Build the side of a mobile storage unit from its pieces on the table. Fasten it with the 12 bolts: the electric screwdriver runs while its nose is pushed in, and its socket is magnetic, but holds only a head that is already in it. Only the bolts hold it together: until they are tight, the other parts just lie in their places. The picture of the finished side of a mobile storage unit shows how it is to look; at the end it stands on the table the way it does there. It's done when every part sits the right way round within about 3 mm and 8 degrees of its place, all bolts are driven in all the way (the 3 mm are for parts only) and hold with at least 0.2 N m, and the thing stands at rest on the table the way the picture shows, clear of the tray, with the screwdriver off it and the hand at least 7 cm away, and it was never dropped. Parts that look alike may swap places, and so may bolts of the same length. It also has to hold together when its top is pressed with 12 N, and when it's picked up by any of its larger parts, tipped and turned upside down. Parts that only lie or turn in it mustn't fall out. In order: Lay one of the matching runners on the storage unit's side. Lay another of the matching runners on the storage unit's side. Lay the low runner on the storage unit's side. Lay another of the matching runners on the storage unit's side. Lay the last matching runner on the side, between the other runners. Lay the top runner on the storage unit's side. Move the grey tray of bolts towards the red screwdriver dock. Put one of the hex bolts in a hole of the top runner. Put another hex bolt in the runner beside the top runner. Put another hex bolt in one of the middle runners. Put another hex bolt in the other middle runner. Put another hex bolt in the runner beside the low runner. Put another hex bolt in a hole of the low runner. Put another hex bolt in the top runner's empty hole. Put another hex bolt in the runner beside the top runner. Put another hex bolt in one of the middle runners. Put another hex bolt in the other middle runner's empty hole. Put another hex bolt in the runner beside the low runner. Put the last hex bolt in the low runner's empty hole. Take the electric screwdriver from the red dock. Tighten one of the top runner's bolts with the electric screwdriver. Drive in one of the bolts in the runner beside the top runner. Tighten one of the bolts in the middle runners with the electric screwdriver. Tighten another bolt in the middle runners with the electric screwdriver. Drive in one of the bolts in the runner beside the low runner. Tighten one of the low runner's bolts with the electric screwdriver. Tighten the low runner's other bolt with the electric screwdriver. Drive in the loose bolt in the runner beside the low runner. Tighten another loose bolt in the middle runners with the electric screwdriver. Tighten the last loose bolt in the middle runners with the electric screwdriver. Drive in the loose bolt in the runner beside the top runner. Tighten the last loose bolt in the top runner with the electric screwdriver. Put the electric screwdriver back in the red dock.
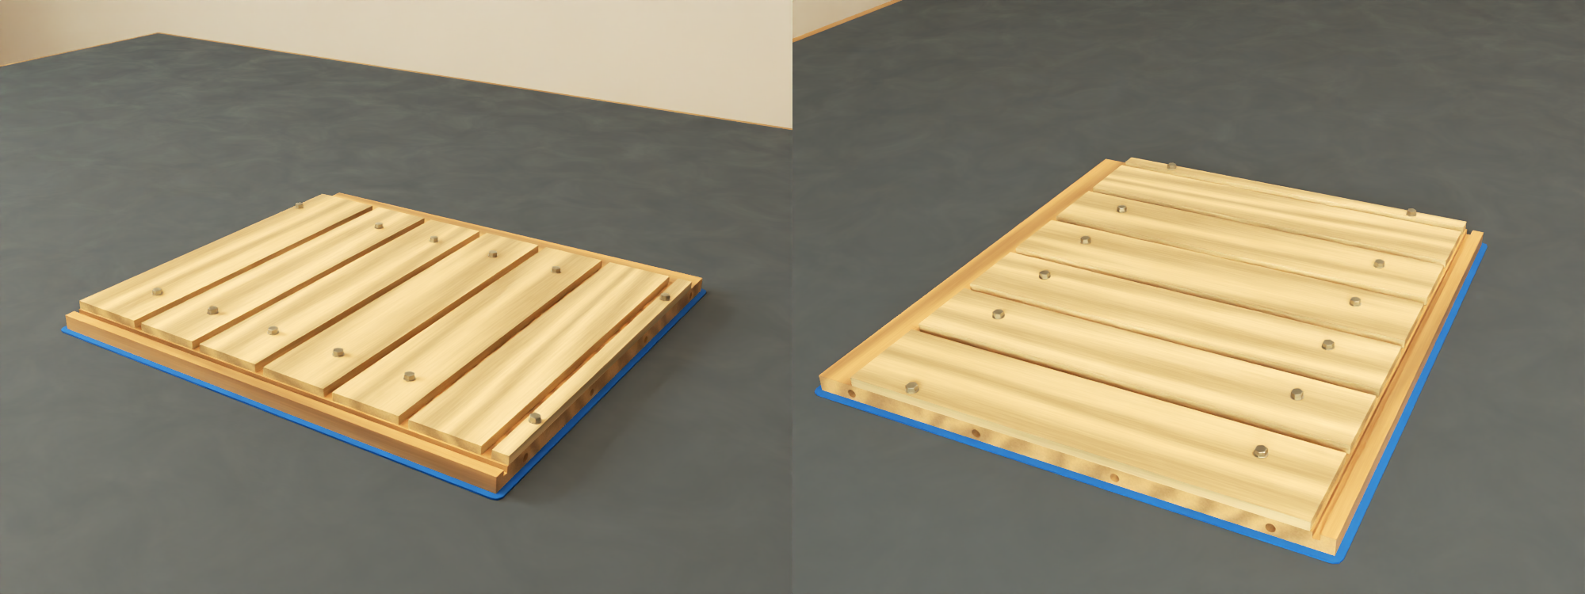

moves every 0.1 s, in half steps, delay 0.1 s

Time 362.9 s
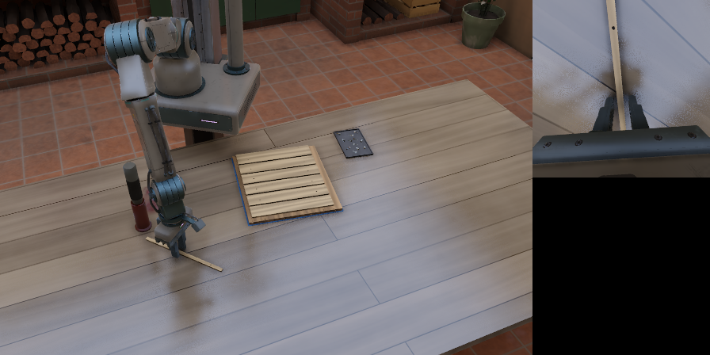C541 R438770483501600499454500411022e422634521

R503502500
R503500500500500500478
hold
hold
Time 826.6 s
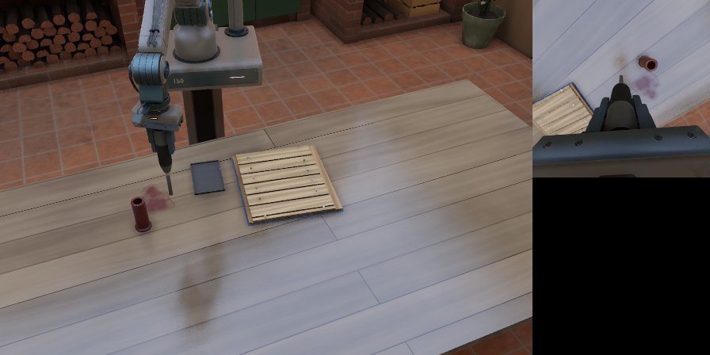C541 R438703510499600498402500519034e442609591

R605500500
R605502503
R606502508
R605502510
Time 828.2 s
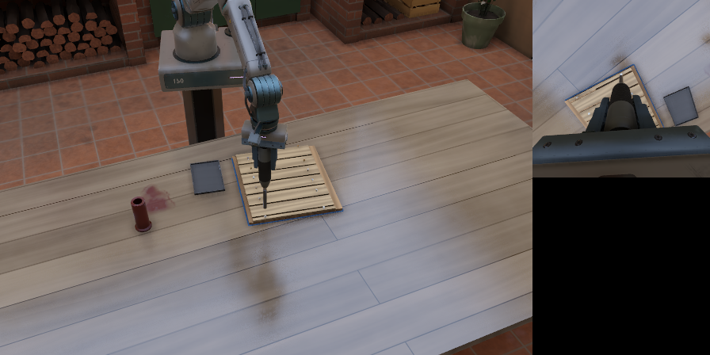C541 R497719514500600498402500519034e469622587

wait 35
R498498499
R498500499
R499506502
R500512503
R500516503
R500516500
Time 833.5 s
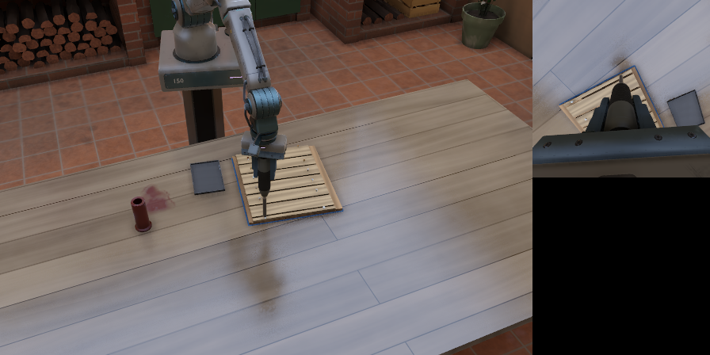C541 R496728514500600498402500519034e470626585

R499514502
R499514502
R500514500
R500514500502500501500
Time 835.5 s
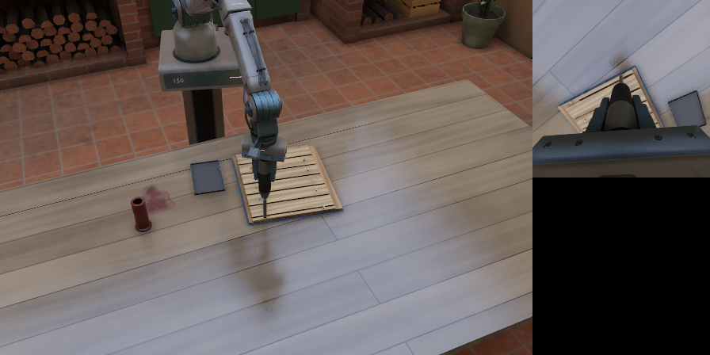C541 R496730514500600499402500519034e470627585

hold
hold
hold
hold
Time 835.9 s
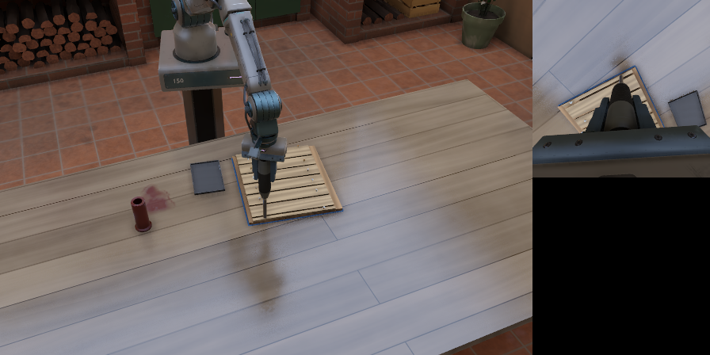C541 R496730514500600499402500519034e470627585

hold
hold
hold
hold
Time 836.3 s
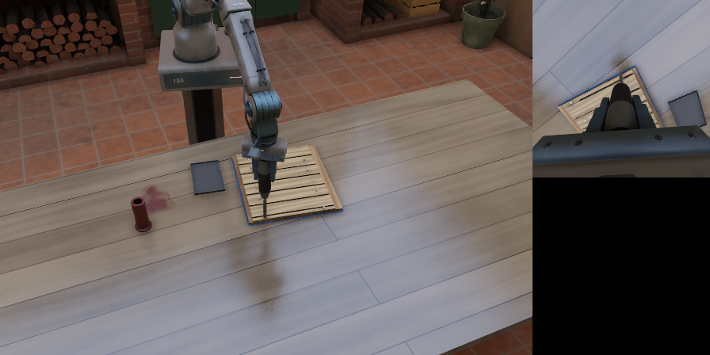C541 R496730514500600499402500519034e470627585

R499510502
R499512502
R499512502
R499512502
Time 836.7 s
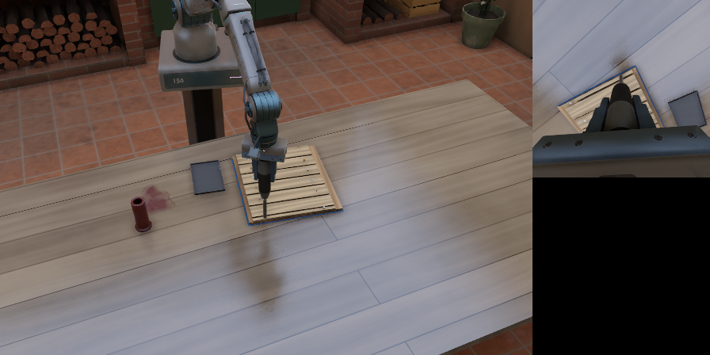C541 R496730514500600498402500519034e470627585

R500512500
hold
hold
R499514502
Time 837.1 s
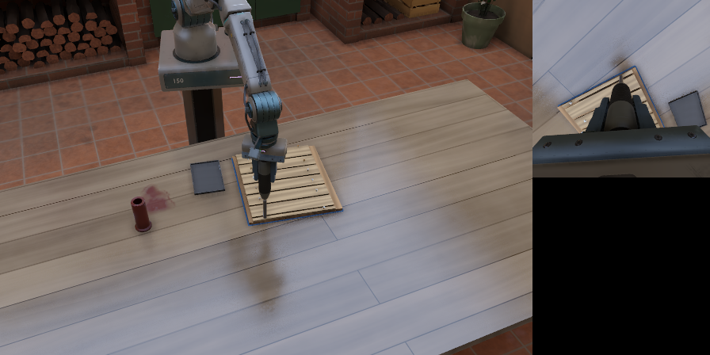C541 R497731514500600499402500519034e470628584

hold
hold
hold
R499516502
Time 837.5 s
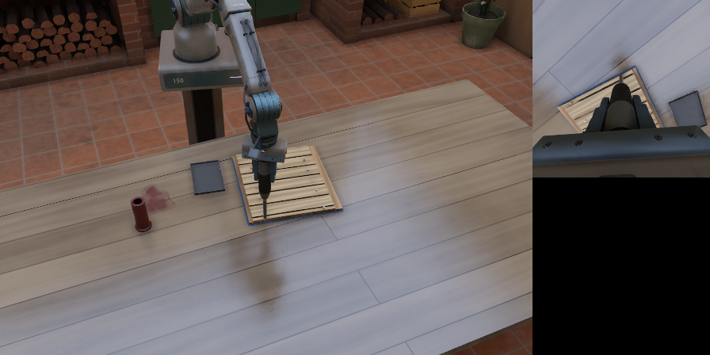C541 R496731514500600499402500519034e470627584

hold
hold
R497516500
hold
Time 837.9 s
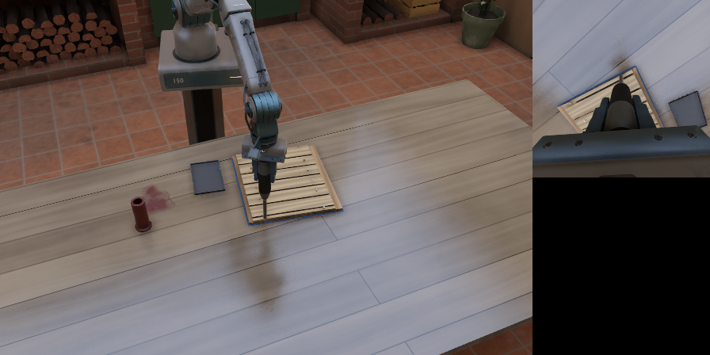C541 R496731514500600499402500519034e470628584

R499516502
hold
hold
hold
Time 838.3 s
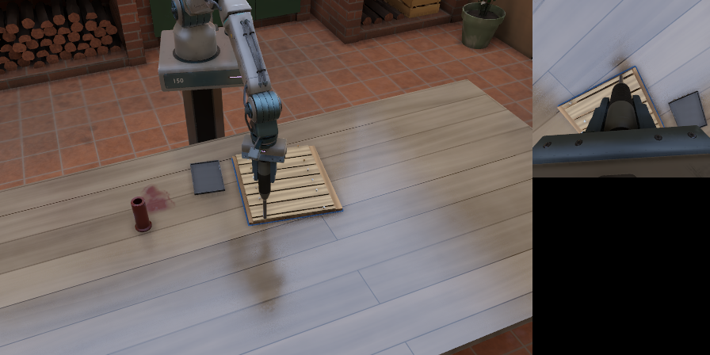C541 R496731514500600499402500519034e470627584

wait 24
R497512500
R497506500
R497492500
R496478502
R494474515
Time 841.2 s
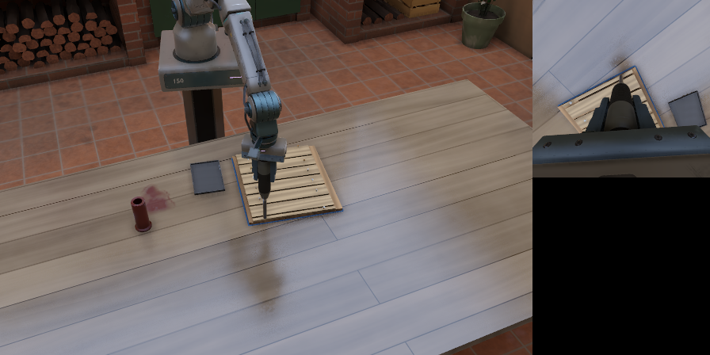C541 R496730514500600499402500519034e470626585

R490470532
R489478551
R486488566
R485496567
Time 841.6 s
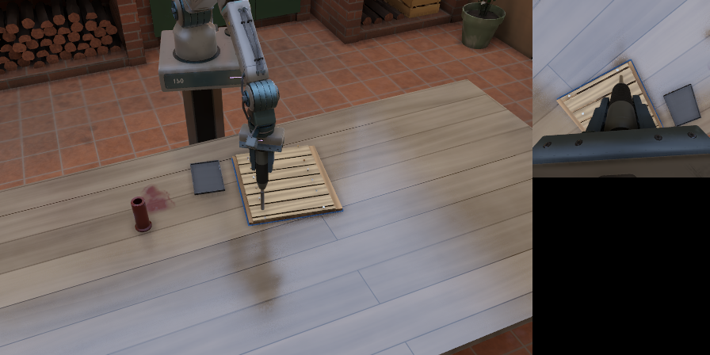C541 R494725522500600499402500519034e468616592

R486502556
R490506535
R497506518
R501506508
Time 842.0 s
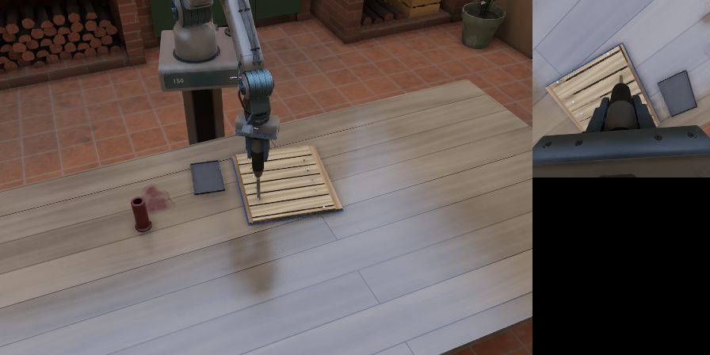C541 R492726532500600499402500519034e468611595

R503506502
R502506501
R500504500
R499504502
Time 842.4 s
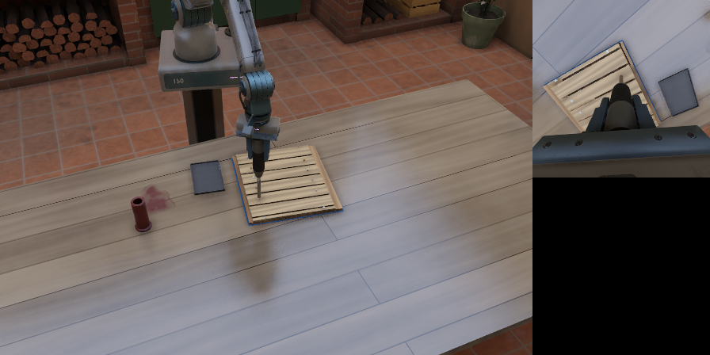C541 R492728533499600499402500519034e468612595

R500506500
R500508500
R500512500
R498512499
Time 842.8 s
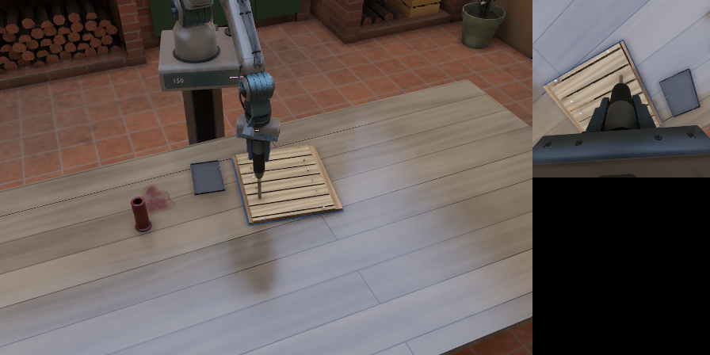C541 R492729533500600499402500519034e468613594

R498512499
R498514499
R498514499
hold
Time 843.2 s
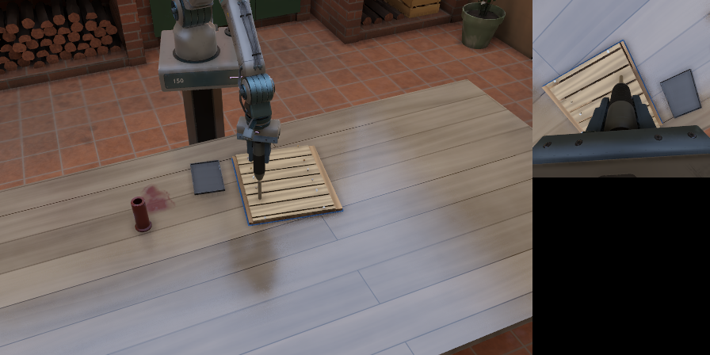C541 R492730533500600499402500519034e469613594

hold
hold
hold
hold
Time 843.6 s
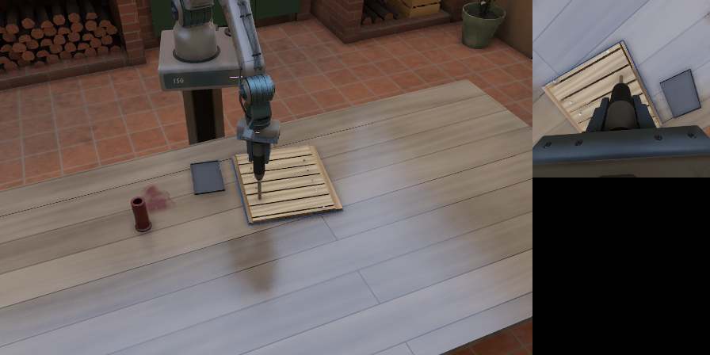C541 R492730533500600499402500519034e469614594

hold
hold
R499512502
hold
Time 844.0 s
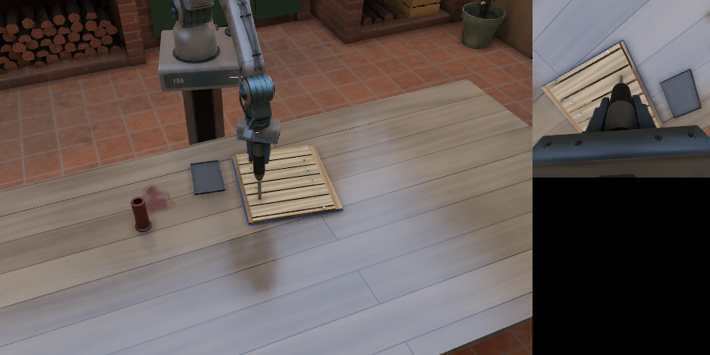C541 R492730533500600499402500519034e469614594

R500514500
hold
hold
R499516502
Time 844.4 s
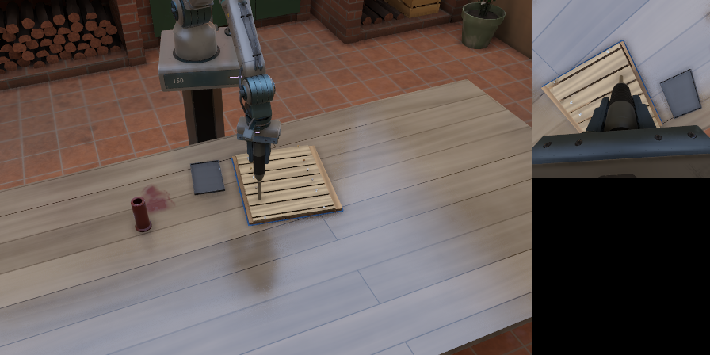C541 R493730533500600499402500519034e469614594

hold
hold
R497516500
hold
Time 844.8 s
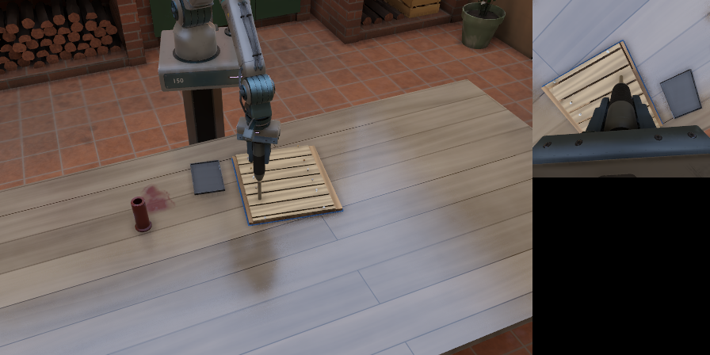C541 R492730533500600499402500519034e469614594

R497518500
hold
R499518502
hold
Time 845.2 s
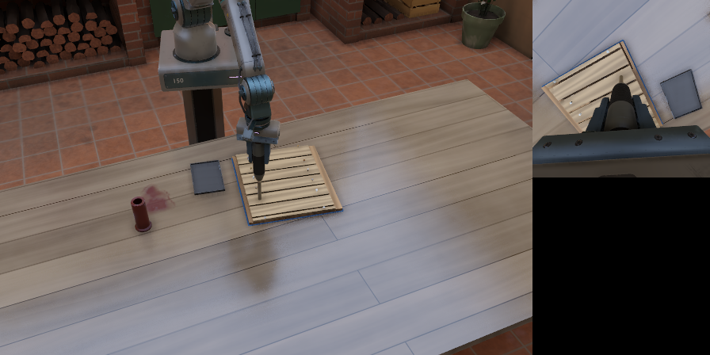C541 R492730533500600499402500519034e469614594

hold
R499518502
hold
hold
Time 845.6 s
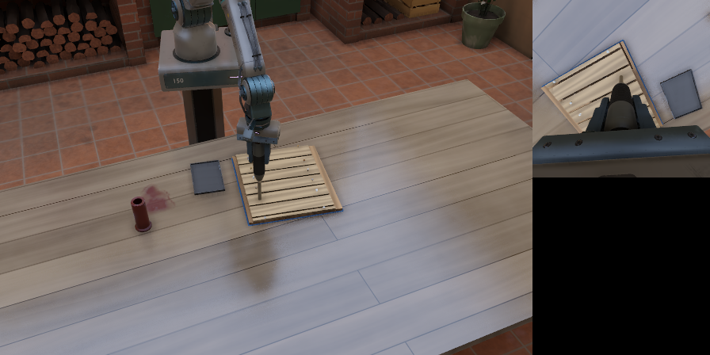C541 R492730533500600499402500519034e469614594

hold
hold
hold
hold
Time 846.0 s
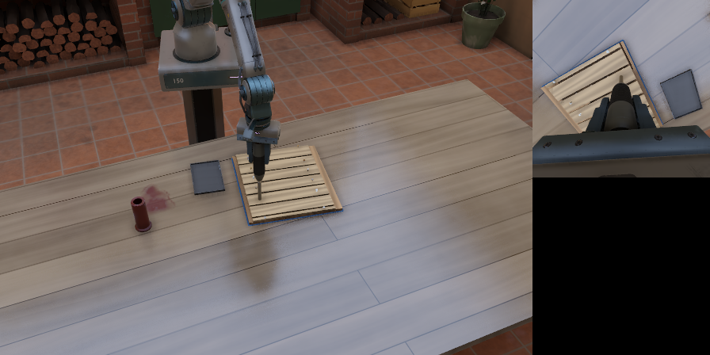C541 R492731533500600499402500519034e469614594

hold
hold
hold
hold
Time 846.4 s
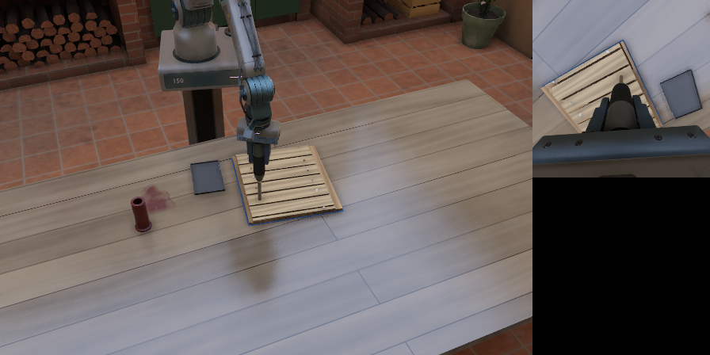C541 R492731533500600499402500519034e469614594

hold
hold
hold
hold
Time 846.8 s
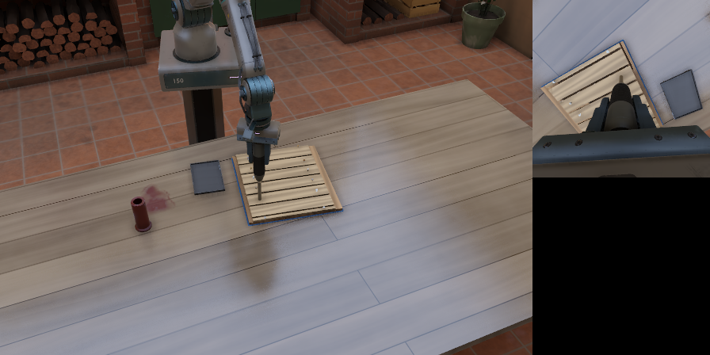C541 R492731533500600499402500519034e469614594

hold
hold
hold
hold
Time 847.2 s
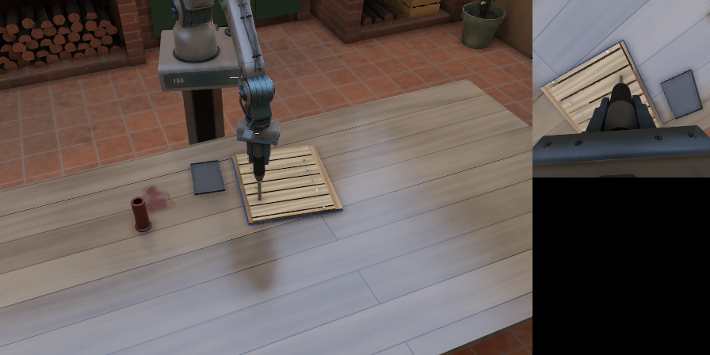C541 R492731533500600499402500519034e469614593

R500514503
hold
hold
hold
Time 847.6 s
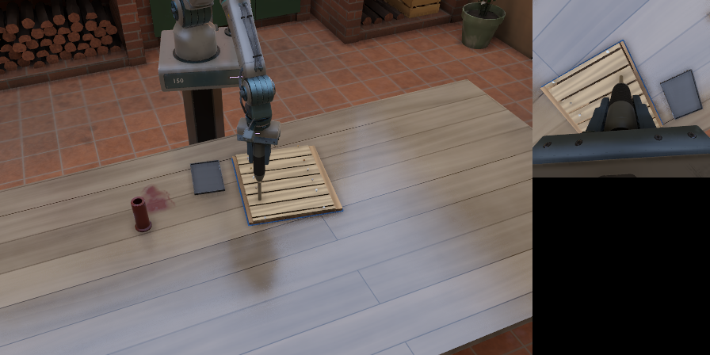C541 R493731533499600498402500519034e469614594

hold
hold
hold
hold
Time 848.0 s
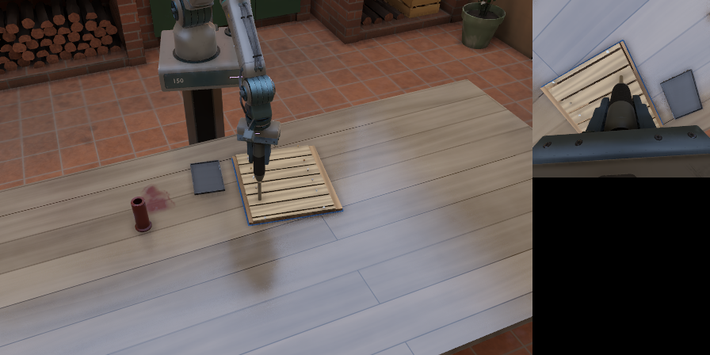C541 R493731533500600498402500519034e469614594

hold
hold
hold
hold
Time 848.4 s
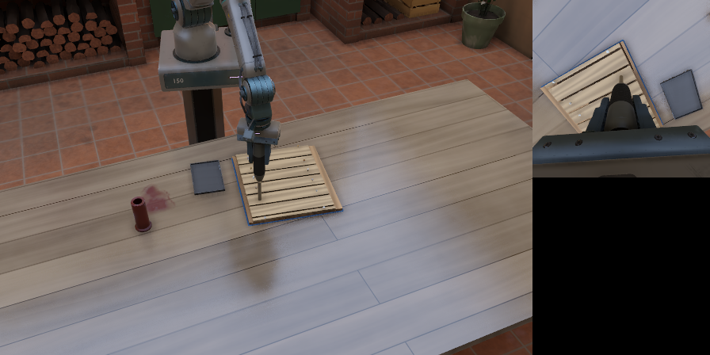C541 R493731533500600498402500519034e469614594

hold
hold
hold
hold
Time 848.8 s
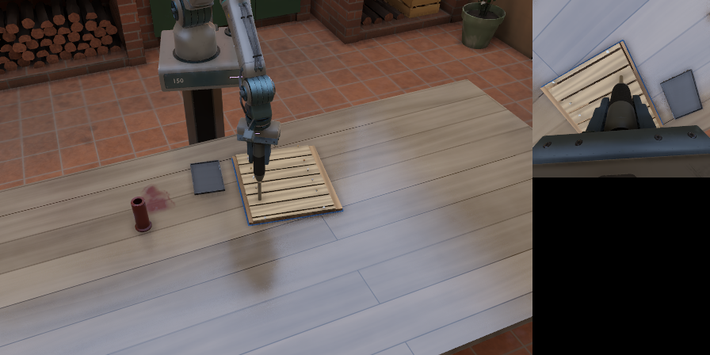C541 R493731533500600498402500519034e469614594

hold
hold
hold
hold
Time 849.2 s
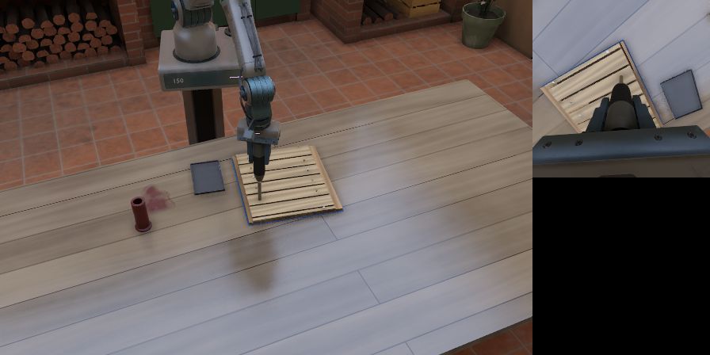C541 R493731533500600498402500519034e469614594

hold
hold
hold
hold
hold
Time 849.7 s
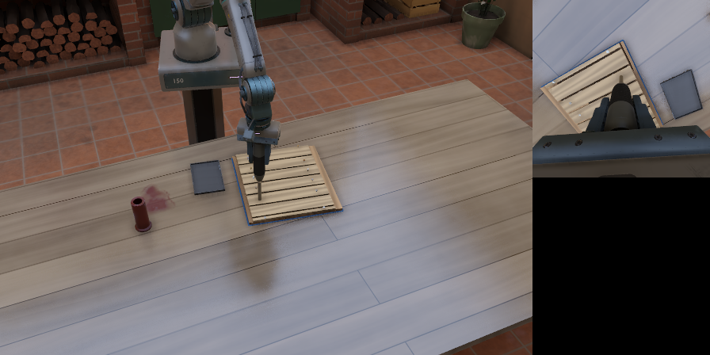C541 R493731533500600498402500519034e469614594

hold
hold
hold
hold
hold
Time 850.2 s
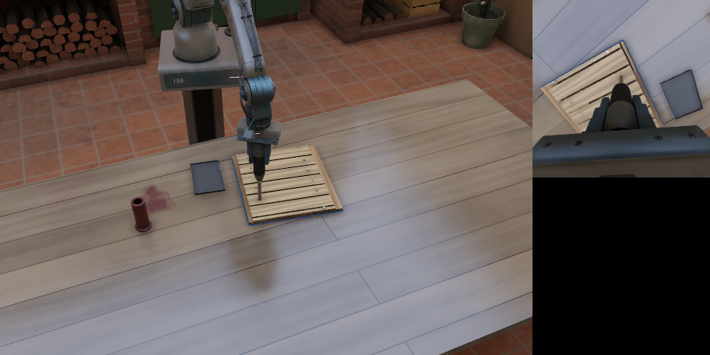C541 R493731533499600498402500519034e469614594

hold
hold
hold
hold
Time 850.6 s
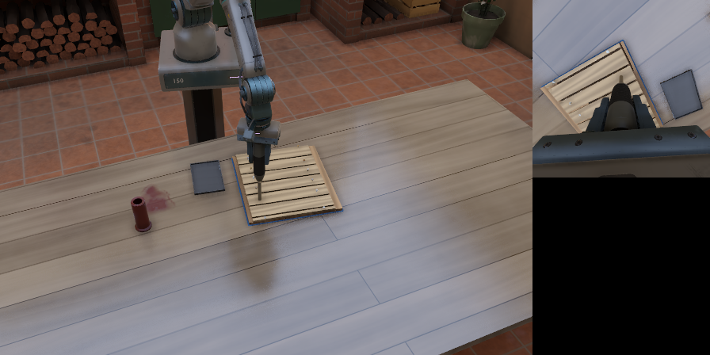C541 R493731533500600498402500519034e469614594

hold
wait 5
R499512502
R499508502
R499500502
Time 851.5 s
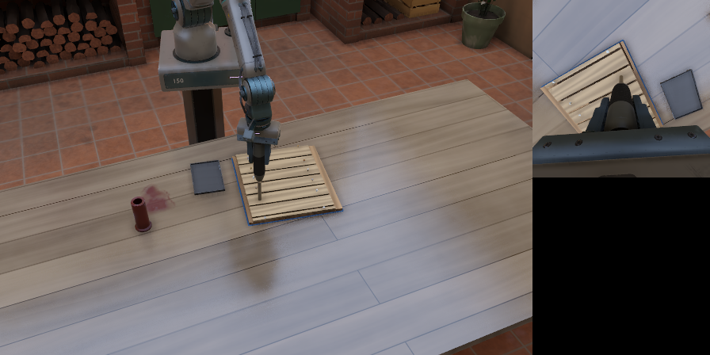C541 R493731533500600498402500519034e469614594

R499488502
R499482504
R496474512
R493472524
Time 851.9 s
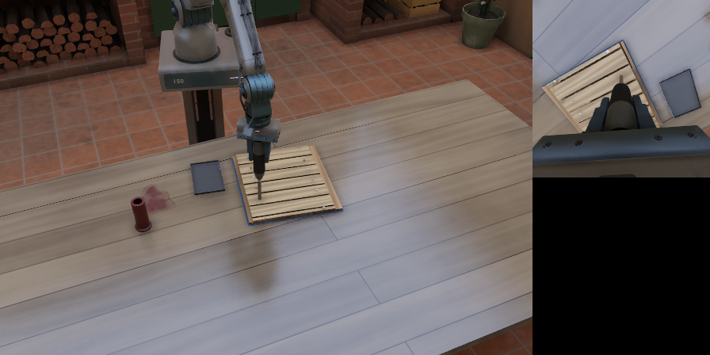C541 R492727534499600499402500519034e468611596

R490484539
R490496546
R490500542
R491502530
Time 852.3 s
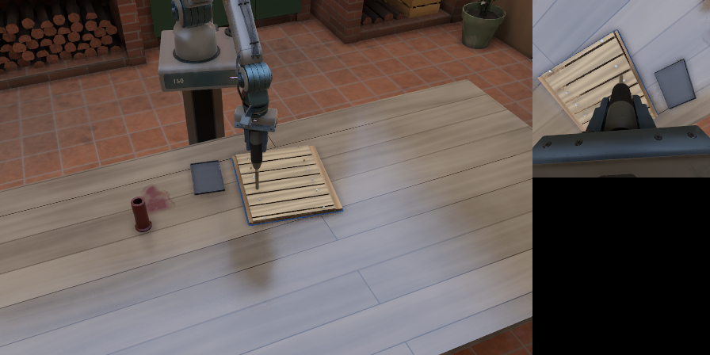C541 R490726543500600499402500519034e467606601

R496504517
R498504506
R499504502
R499504502
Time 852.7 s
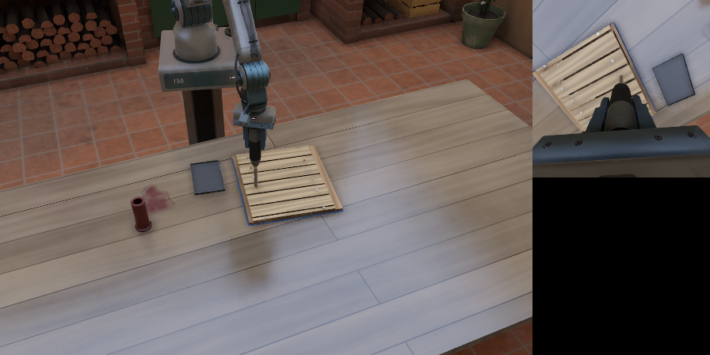C541 R489727545499600499402500519034e467605601

R500504500
R500504500
R500504500
R498508499
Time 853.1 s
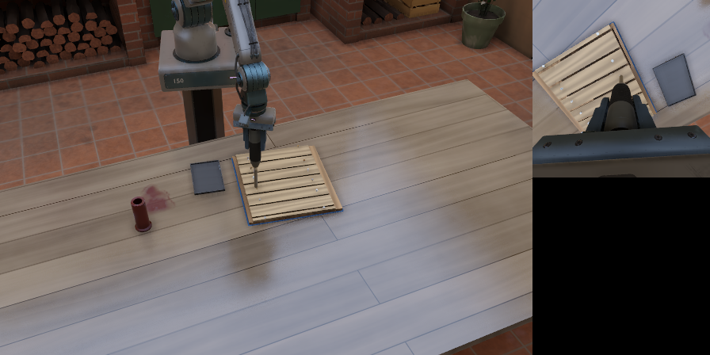C541 R489728545500600499402500519034e467606601

R498510499
R500510500
R500512500
R500512500
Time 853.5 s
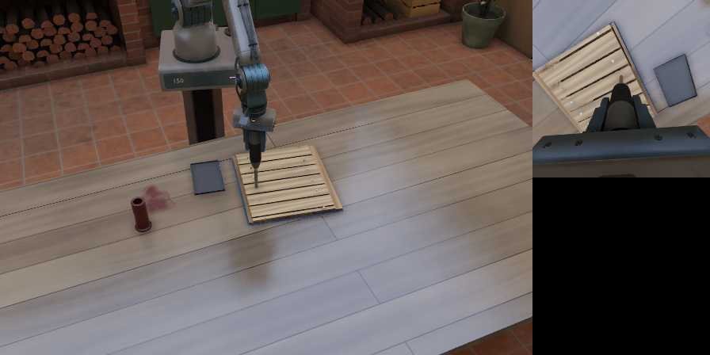C541 R490729545500600499402500519034e467606600

R498512499
R497514500
hold
hold
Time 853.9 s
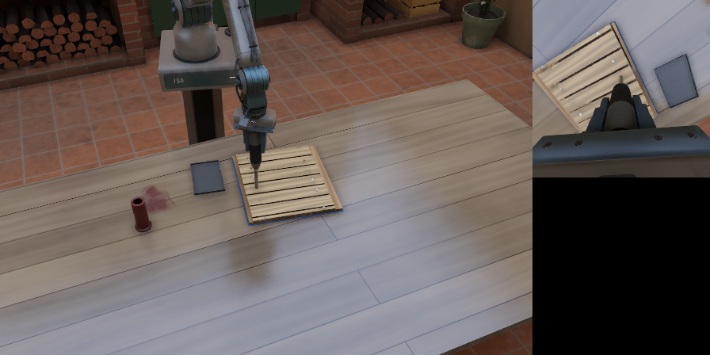C541 R490730545500600499402500519034e467607600

hold
hold
hold
hold
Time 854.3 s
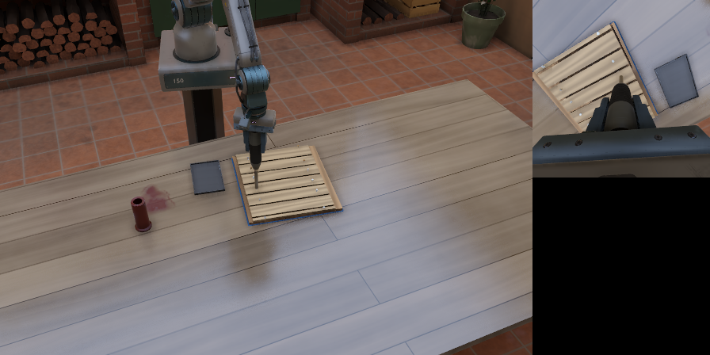C541 R490730545500600499402500519034e467607600

hold
hold
R497510500
R497512500
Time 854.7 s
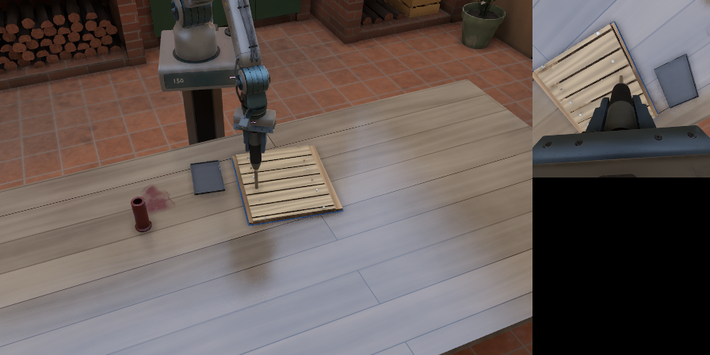C541 R490730545500600499402500519034e467607599

R497512500
R499512502
R499514502
hold
